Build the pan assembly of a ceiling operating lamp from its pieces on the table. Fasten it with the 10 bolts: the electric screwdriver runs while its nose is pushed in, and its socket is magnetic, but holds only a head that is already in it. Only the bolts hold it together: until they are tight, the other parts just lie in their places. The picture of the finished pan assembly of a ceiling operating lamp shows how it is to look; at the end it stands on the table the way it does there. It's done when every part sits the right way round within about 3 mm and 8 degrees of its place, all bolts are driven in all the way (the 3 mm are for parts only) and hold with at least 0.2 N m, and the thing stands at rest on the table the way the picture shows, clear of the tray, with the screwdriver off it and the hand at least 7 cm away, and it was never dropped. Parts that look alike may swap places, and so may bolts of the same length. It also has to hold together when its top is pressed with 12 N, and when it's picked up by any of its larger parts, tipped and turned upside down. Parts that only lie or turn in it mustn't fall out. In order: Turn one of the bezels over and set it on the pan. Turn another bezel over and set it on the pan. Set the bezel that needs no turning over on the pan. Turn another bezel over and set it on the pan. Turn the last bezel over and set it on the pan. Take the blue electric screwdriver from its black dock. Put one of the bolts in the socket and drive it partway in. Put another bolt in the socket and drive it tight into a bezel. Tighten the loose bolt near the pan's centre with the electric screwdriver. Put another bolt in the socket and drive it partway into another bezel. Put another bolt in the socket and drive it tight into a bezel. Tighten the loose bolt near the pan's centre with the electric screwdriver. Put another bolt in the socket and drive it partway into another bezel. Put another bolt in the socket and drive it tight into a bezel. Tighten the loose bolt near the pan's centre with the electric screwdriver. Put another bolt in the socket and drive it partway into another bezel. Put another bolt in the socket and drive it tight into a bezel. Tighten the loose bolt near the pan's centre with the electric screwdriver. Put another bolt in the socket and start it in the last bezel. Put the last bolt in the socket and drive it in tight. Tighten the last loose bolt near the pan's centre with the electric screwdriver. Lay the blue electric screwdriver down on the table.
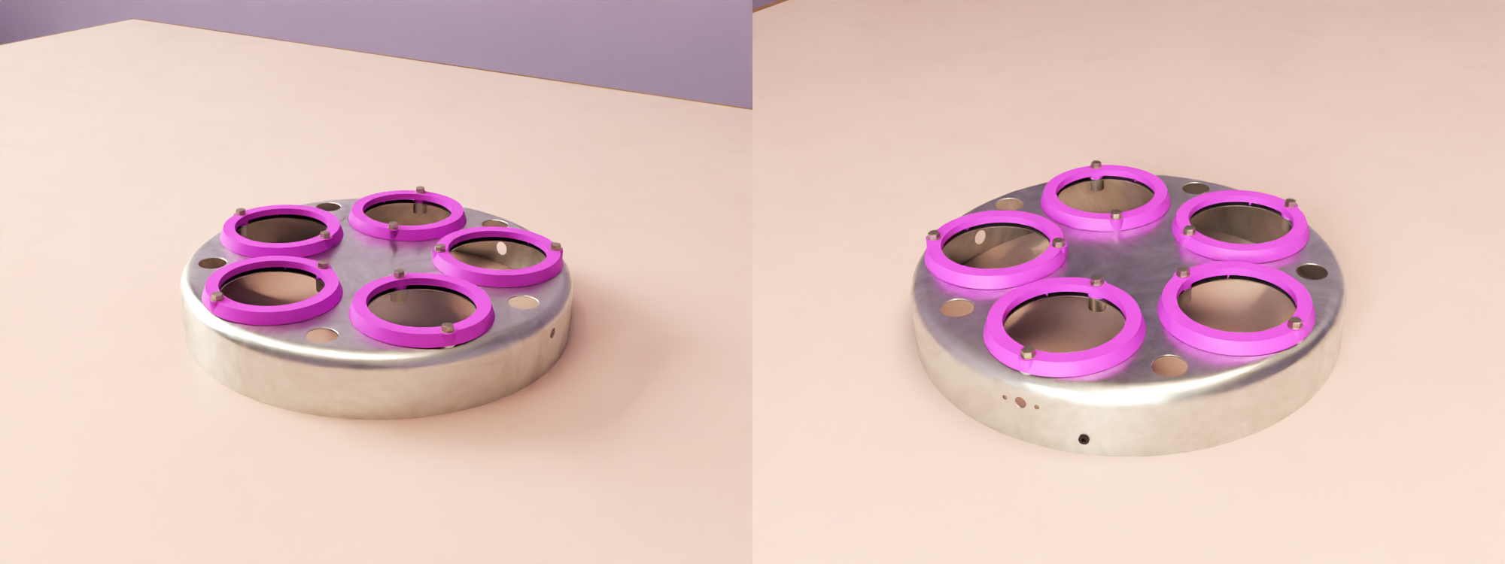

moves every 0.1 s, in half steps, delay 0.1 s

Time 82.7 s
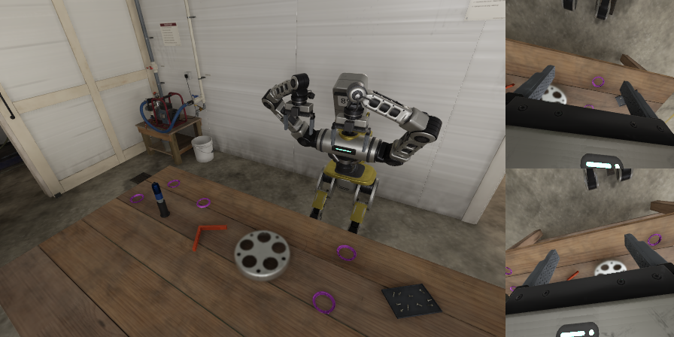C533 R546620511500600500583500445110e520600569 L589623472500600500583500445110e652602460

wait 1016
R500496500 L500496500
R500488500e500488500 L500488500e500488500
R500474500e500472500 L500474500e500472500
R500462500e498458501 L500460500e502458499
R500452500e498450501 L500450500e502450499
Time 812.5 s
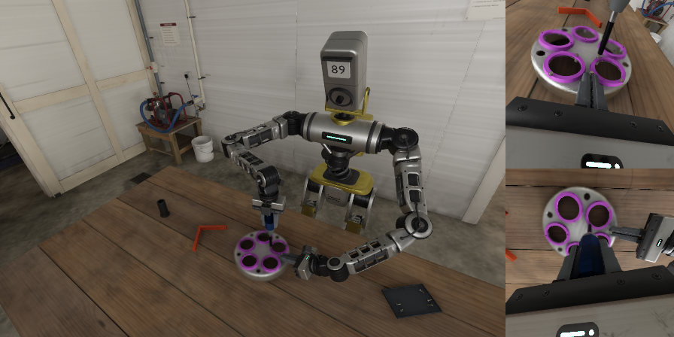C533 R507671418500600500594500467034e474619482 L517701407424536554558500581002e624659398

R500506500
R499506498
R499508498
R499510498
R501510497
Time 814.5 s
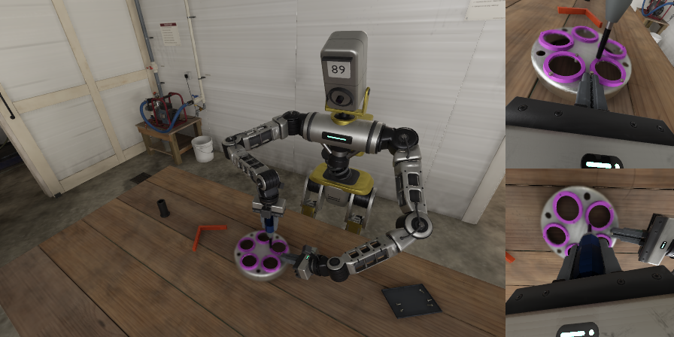C533 R507673418499600500594500467034e474621482 L517701407424536554558500581002e624659398

R500510500
hold
hold
hold
R500510500
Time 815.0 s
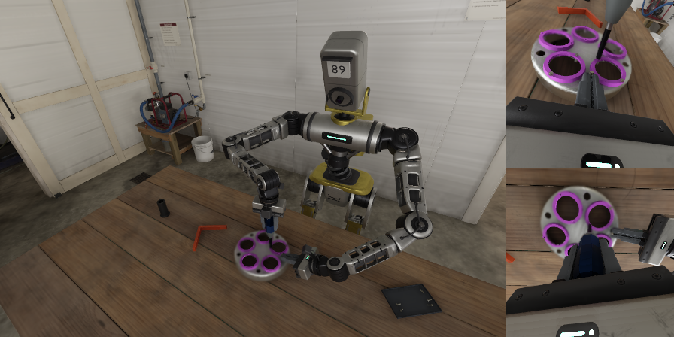C533 R507674418499600500594501467034e474621482 L517701407424536554558500581002e624659398

hold
hold
hold
hold
hold
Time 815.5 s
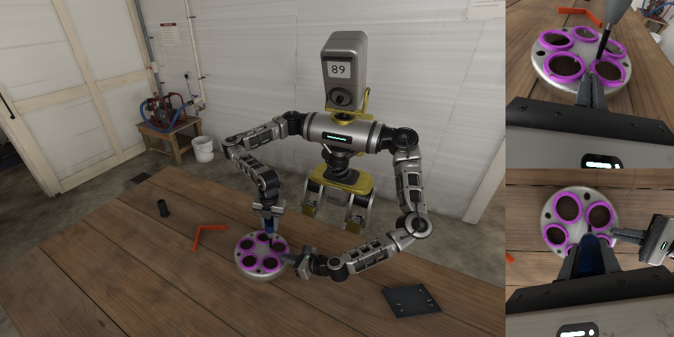C533 R507674418499600500594501467034e474621482 L517701407424536554558500581002e624659398

hold
hold
hold
hold
hold
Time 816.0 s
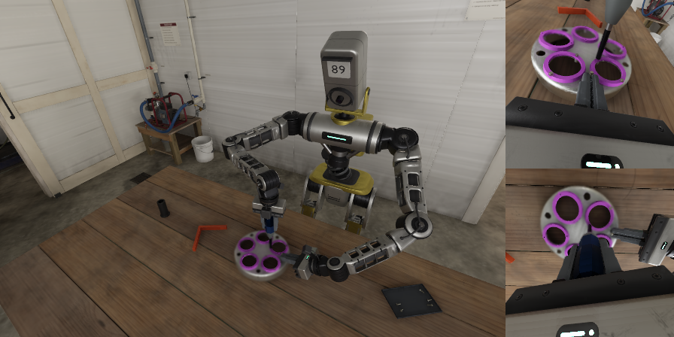C533 R507674418499600500595501468034e474621482 L517701407424536554558500581002e624659398

hold
hold
hold
hold
hold
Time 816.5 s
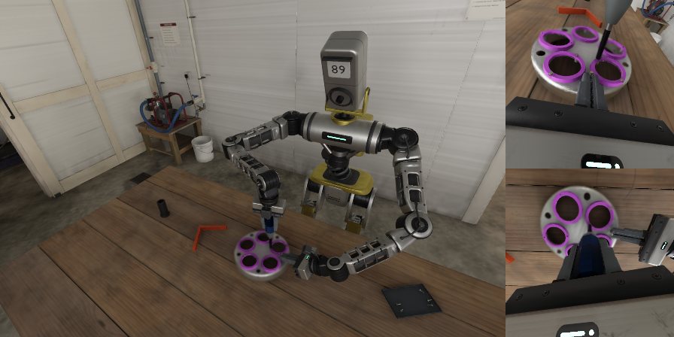C533 R507674418499600500594500467034e474621482 L517701407424536554558500581002e624659398

hold
hold
hold
hold
hold
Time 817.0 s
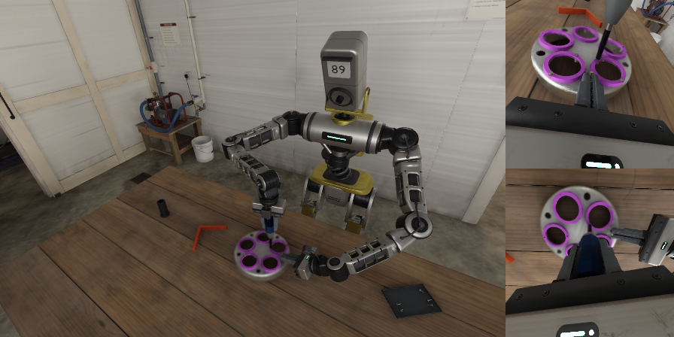C533 R507674418499600500594500467034e474621482 L517701407424536554558500581002e624659398

hold
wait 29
R500502500
R500496500
R500492500
R500490500
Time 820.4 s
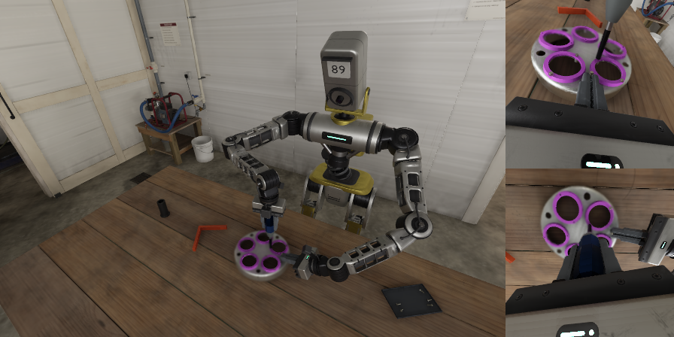C533 R507673418499600500594500467034e474621482 L517701407424536554558500581002e624659398

R500480500
R502470499
R500478500
hold
hold
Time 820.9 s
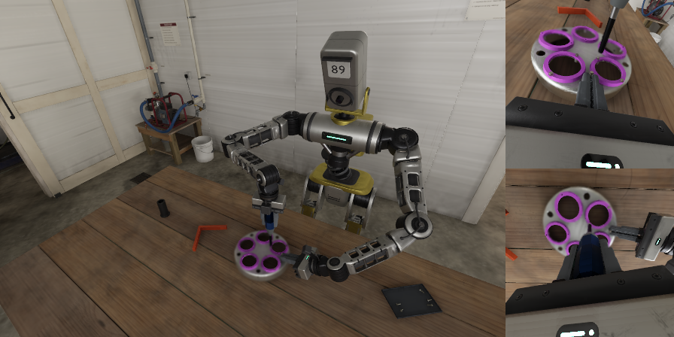C533 R507669418500600500594500467034e474619482 L517701407424536554558500581002e624659398

hold
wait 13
R501488497 L502504499
R502470499 L503490498499500498500
R506454491e504472488 L510482489502500503500
R517446482 L517478479508500512500e516504502
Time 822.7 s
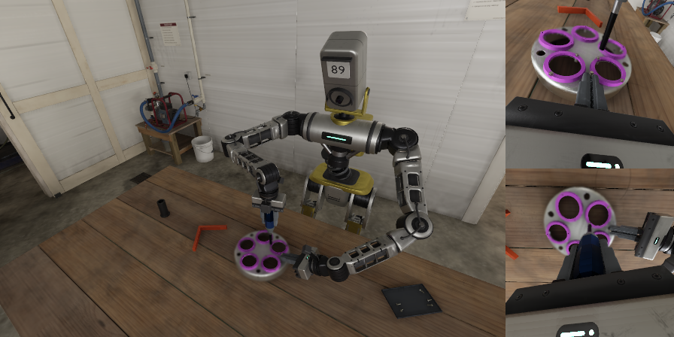C533 R507665418500600500594500467034e474616481 L518700407424536554558500581002e626658397

R529456467 L526484471511500517500
R535474455 L527486468512500518500
R540494452 L524492470513500516500
R544496450 L520492475510500515500
R544498450 L515494486507500510500
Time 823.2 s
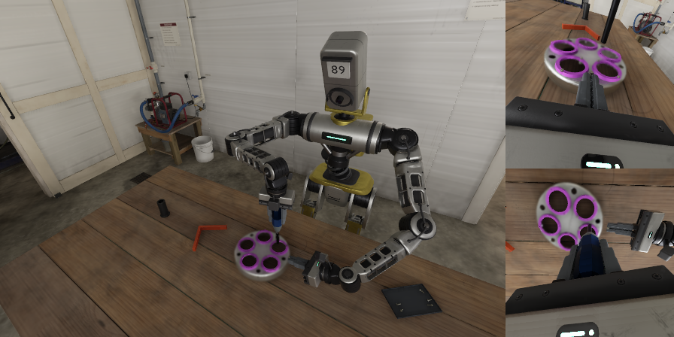C533 R516658408500600500594500467034e482612469 L524696399420520557558500581002e628661400

R544498450
R536498457
R529498467 L500500500
R516498480
hold
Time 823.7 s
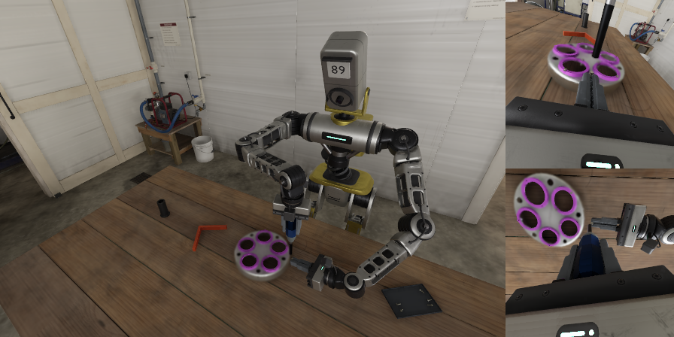C533 R525658397500600500594500467034e492612459 L525696398420516557558500581002e628662400

hold
R500498500
hold
hold
hold
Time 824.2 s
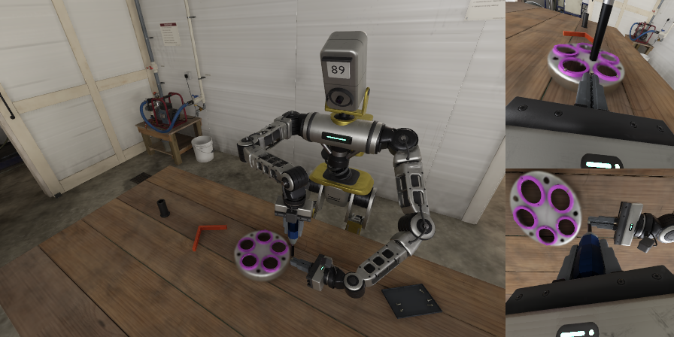C533 R526658396500600500594500467034e492612459 L525696398420516557558500581002e628661400

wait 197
R499504503
R501512504
R499516506
R499516506
R501512504
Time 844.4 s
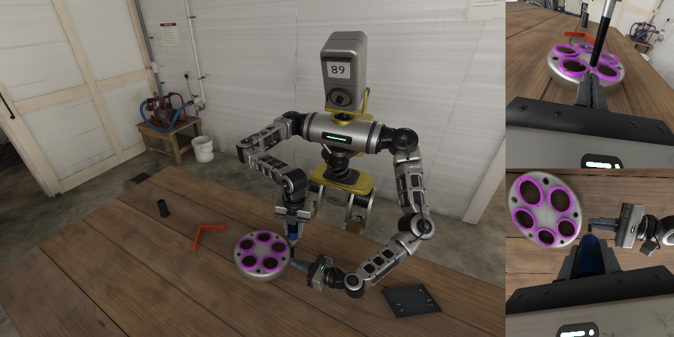C533 R525661397500600500594500467034e491614460 L525696398420516557558500581002e628662400

R501508502
R500504500
R500504500
R500506500
R500506500
